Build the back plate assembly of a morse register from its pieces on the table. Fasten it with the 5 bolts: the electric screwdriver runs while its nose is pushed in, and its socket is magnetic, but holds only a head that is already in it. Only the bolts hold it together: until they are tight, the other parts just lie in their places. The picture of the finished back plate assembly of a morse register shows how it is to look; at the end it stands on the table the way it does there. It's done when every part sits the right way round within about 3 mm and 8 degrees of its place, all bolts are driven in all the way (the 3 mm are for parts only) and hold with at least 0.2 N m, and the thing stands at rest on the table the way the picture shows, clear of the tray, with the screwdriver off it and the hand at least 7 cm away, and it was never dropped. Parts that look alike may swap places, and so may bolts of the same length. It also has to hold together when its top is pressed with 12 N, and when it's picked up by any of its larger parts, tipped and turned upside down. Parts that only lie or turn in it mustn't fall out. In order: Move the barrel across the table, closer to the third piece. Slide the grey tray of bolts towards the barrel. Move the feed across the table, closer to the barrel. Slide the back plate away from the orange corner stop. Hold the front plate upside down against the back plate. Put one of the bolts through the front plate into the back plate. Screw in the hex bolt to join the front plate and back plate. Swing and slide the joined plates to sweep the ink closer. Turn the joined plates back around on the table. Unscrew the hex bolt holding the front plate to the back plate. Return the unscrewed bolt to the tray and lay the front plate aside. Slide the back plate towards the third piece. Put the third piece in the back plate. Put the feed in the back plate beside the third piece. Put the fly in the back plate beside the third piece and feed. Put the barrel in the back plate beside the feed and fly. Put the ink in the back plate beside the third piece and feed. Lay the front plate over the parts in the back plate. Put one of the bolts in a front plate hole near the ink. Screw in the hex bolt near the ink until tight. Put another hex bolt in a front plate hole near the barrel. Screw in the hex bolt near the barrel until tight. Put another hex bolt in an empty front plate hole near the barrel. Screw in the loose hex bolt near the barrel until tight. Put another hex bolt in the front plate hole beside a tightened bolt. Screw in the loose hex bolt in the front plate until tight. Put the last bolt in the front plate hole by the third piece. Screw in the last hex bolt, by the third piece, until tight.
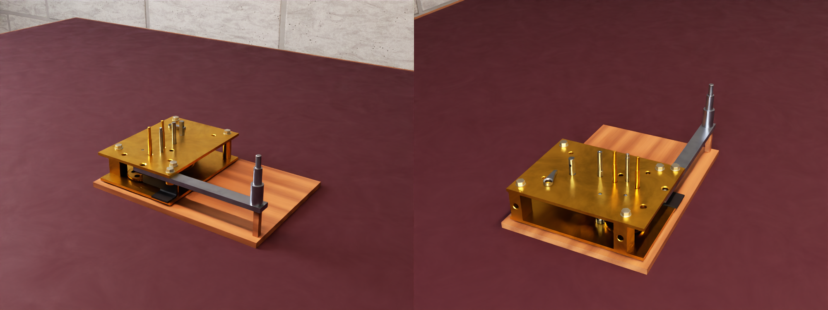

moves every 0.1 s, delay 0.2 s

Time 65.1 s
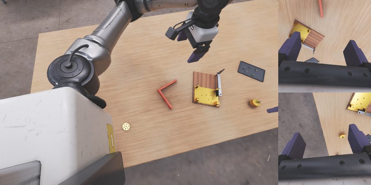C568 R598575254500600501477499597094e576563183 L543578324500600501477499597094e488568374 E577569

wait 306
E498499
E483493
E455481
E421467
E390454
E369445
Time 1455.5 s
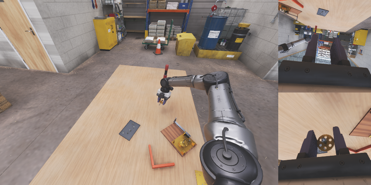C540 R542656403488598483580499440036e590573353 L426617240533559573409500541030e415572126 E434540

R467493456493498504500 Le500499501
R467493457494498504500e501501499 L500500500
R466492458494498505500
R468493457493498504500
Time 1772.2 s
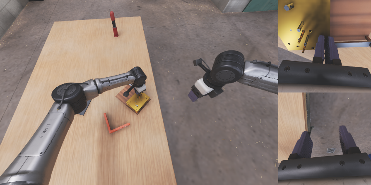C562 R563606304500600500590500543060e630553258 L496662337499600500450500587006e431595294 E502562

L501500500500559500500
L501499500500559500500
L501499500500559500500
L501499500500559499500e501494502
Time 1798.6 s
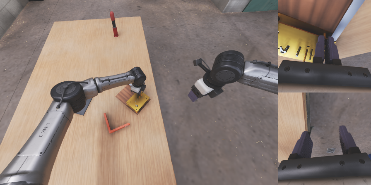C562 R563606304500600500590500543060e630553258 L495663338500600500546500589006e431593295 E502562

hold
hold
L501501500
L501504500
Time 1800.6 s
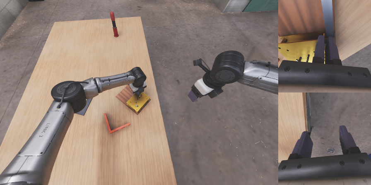C562 R563606304500600500590500543060e630553258 L495663338501600500587500548007e431593294 E502562

L501520499501520500500
L501519499501520500500
L501520498501520500500
L501520498501519500500
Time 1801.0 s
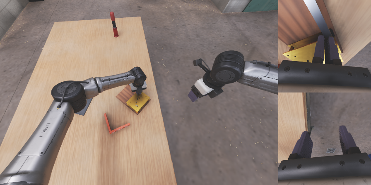C562 R563606304500600500590500543060e630553258 L495663339501600500598499522007e432593295 E502562

L501520498501519500500
L500520497500520500500
L500520497500520500500
L500521497500519500500
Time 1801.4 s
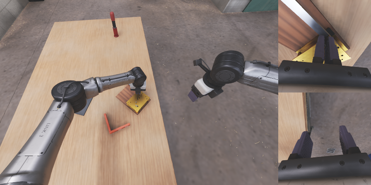C562 R563606304500600500590500543060e630553258 L495663339501600500600499494006e432592295 E502562

L500521497500519500500
L499521496501520501500
L499521496501517501500
L499521496500509500500
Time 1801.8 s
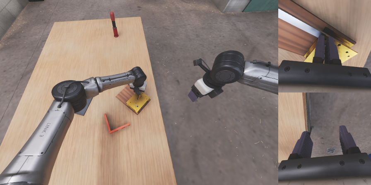C562 R563606304500600500590500543060e630553258 L496663339501600500595499468006e432592295 E502562

hold
hold
L498521496
Le500545483
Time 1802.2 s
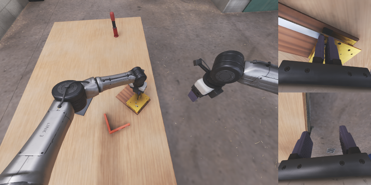C562 R563606304500600500590500543060e630553258 L496663339501600500590499457006e432592295 E502562

hold
L498520496500500500500
L498517496
L498514496
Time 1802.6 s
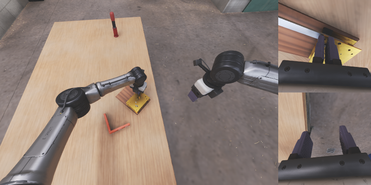C562 R563606304500600500590500543060e630553258 L496664339501600500590499457006e431601292 E502562

L498511496
L498509496500500500515
L498507496500500500505
L498505496
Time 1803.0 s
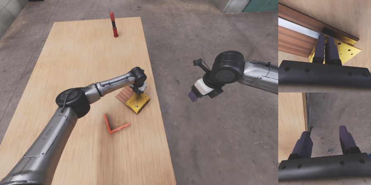C562 R563606304500600500590500543060e630553258 L496663339501600500590499457006e431601291 E502562

L498503496
L498502496
hold
hold
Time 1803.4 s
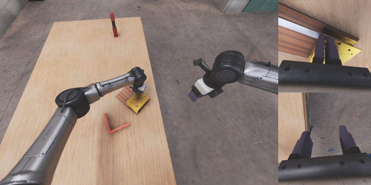C562 R563606304500600500590500543060e630553258 L496663339501600500590499457006e431601291 E502562

hold
hold
hold
hold
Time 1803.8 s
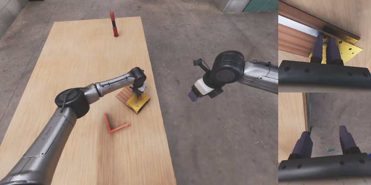C562 R563606304500600500590500543060e630553258 L495664339501600500590499457011e431601291 E502562

hold
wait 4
L501501500500500500520
L501497500
L501491500
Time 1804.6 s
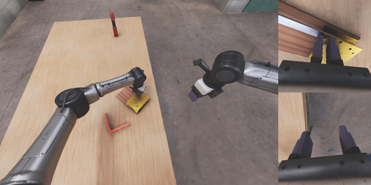C562 R563606304500600500590500543060e630553258 L495664339501600500590499457011e430601291 E502562

L500484500
L499479501
L499479501
L500482500
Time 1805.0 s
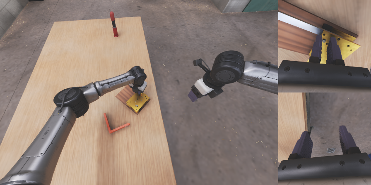C562 R563606304500600500590500543060e630553258 L496660338501600500590499457019e430600292 E502562

L501490499
hold
hold
hold
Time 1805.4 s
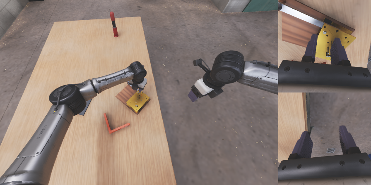C562 R563606304500600500590500543060e630553258 L495653339501600500590499457031e428597293 E502562

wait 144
L498495499501500500500
L495487499504498499500
L486480498507496497500
L475478495509494496500
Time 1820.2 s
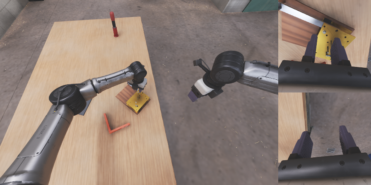C562 R563606304500600500590500543060e630553258 L495652338501600500590500457031e428596293 E502562

L464484492511494496500
L455493489513493496500
L449499488513493496500
L447499489513492496500
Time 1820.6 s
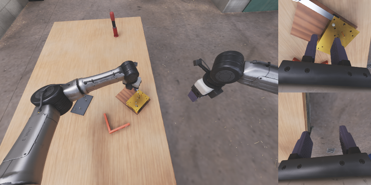C562 R563606304500600500590500543060e630553258 L486644336505599514593500464031e412594291 E502562

L448499489514492496500
L449500488514493496500
L450500487513493497500
L449498488513493497500
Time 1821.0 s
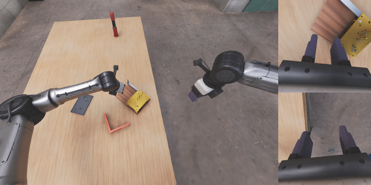C562 R563606304500600500590500543060e630553258 L464643331508593535597501475031e388594278 E502562

L449497488514492498500
L448498487514492498500
L448499486514493499500
L448500486514493500500
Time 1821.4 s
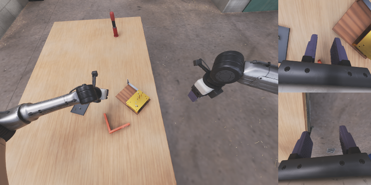C562 R563606304500600500590500543060e630553258 L442642326507584554599501486031e368593261 E502562

L448499486514493500500
L446498487514492499500
L447500487514492499500
L450503487513493500500
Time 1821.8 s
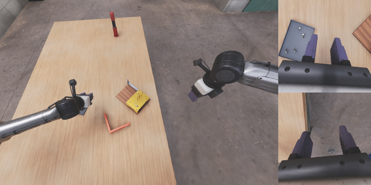C562 R563606304500600500590500543060e630553258 L420641320501571571600502497031e355588241 E502562

L457510489511495500500
L468518492508497500500
L478527494504498500500
L485533496
